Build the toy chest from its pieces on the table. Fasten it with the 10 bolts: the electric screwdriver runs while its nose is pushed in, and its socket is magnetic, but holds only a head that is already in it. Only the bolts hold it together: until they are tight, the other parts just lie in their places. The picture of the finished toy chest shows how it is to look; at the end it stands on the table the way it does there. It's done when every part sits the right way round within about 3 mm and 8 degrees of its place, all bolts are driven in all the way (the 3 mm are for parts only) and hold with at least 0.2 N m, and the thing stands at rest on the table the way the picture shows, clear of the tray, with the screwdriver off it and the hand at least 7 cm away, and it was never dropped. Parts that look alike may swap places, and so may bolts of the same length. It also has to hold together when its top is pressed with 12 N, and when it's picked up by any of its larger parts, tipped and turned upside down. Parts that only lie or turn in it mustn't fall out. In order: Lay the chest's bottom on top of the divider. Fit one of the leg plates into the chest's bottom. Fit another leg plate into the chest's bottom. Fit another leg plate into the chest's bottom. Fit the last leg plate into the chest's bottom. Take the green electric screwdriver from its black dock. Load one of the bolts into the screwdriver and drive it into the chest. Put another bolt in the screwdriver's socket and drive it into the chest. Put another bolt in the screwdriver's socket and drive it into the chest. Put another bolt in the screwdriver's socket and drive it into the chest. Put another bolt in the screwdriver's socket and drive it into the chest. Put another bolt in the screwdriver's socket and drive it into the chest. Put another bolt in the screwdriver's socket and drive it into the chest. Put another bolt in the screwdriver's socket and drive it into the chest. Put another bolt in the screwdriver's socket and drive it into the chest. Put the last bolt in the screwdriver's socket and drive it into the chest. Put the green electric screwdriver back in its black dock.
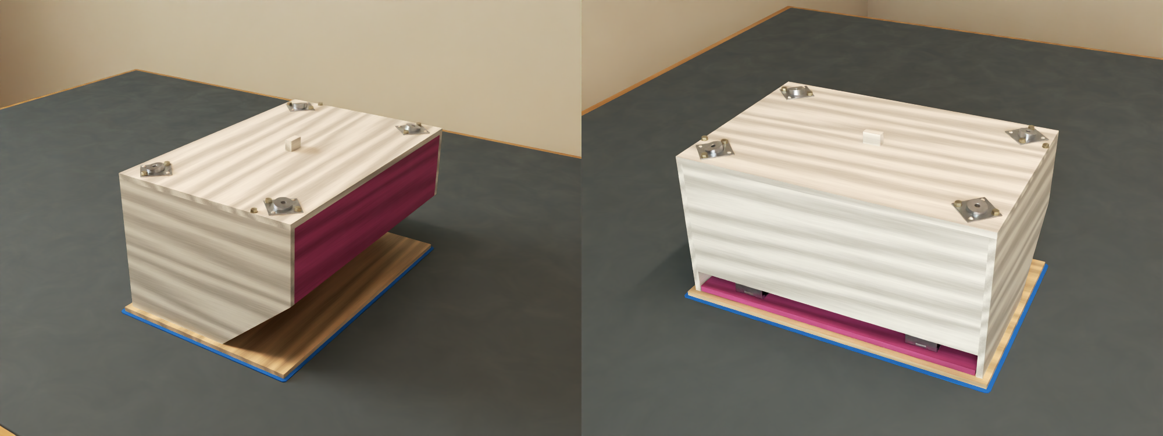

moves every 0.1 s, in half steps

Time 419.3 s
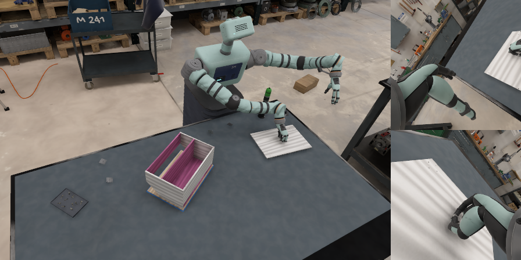C543 R647782533500600498531499405000t516534589i516545589m505538552e564727551 L706720560500600501491499600081t513510603i518411604m503410605e686711644

hold
hold
Rt501513493
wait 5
R494502500
R494500502
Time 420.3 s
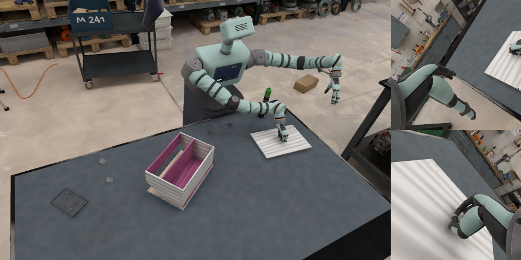C543 R647782533500600498531498405000t515534589i516546590m505538552e564727551 L706720560500600501491499600081t513510603i518411604m503410605e686711644

R494496502e502492498
R494492500t502513492i503488493
R490484498
R484478494500498500500
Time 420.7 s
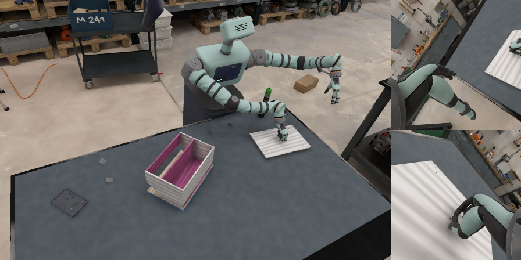C543 R646780533500600498531498405000t515535590i516546591m505538552e563726549 L706720560500600501491499600081t513510603i518411604m503410605e686711644

R476470491500496500500i503487492
R466462487500496500500
R456458479500494500500t502514491i503486491
R445456473500492500500t502515490
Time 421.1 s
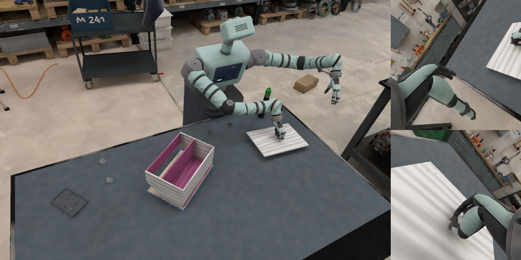C543 R638773529500600498535498406000t515534590i516545591m505538552e556726539 L706720560500600501491499600081t513510603i518411604m503410605e686711644

R437456469500492500500
R429456466500492500500
R425456464500490502500
R425456466500490502500t503515490
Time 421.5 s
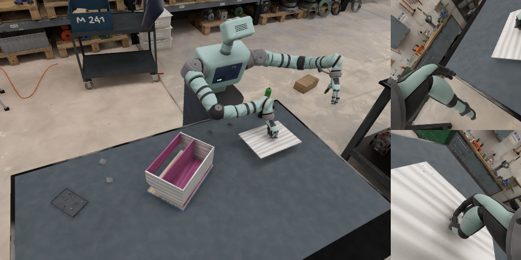C543 R625765522501600498541498409000t514534590i516545591m505538552e541725527 L706720560500600501491499600081t513510603i518411604m503410605e686711644

R427456468502490502500
R427456468500490502500
R427456468500490502500
R425458468500490502500
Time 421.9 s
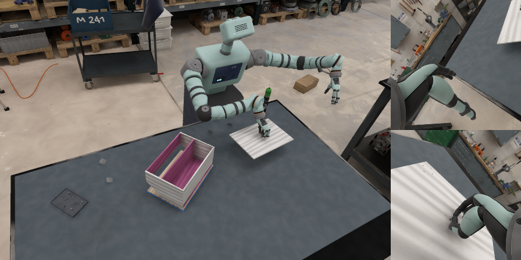C543 R607756514500600498549498413000t514535590i516545592m505538552e524722519 L706720560500600501491499600081t513510603i518411604m503410605e686711644

R425456468500490500500
R425454468500490500500
R427456468502490502500
R427456466502490502500
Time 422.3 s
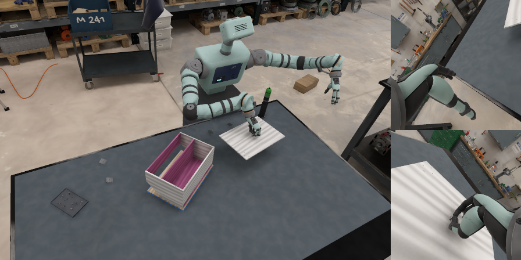C543 R591747507500600498556499417000t514535590i516545592m505538552e506717515 L706720560500600501491499600081t513510603i518411604m503410605e686711644

R425454464500490500500
R421456464500490500500
R421462466500490500500
R423466466500490500500
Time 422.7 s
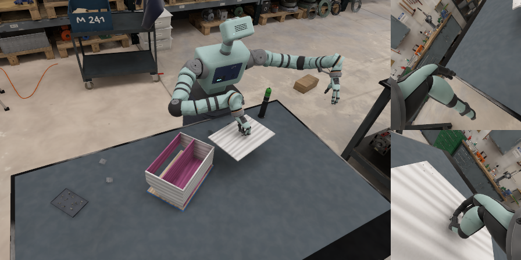C543 R575739500501600498562498421000t514535590i516545592m505538552e488712516 L706720560500600501491499600081t513510603i518411604m503410605e686711644

R423468464500490500500
R421470462500490502500
R421474462500490502500
R419480462500490500500
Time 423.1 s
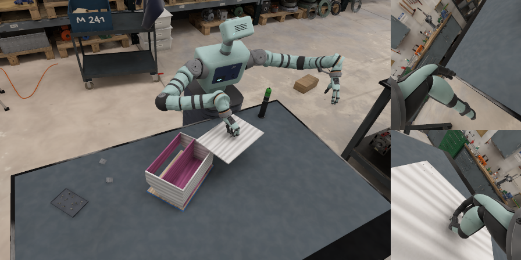C543 R558734491500600498568499427000t514535590i516545592m505538552e471708521 L706720560500600501491499600081t513510603i518411604m503410605e686711644

R419488462500490500500
R419492462500490500500
R419496460500490500500
R419496460500490500500i503486489
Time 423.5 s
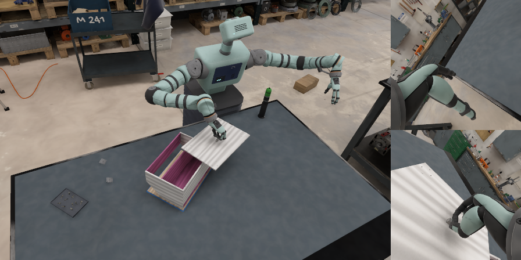C543 R540733482501600499574499432000t515537589i516543591m505538552e458704530 L706720560500600501491499600081t513510603i518411604m503410605e686711644

R419498462500490500500t503514491i503487491
R417500462500490502500
R516496510500502500500
hold
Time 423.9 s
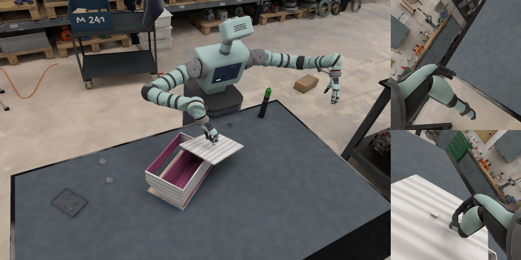C543 R535733480501600499575498434000t515537589i516543591m505538552e453702534 L705719560500600501491499600081t513510603i518411604m503410605e686711644

hold
hold
hold
hold
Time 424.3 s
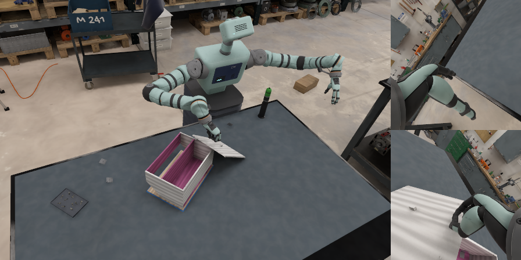C543 R536733480501600499575499434000t515537589i516543591m505538552e454702533 L706720560500600501491499600081t513510603i518411604m503410605e686711644

hold
hold
hold
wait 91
R498496502 L498496502
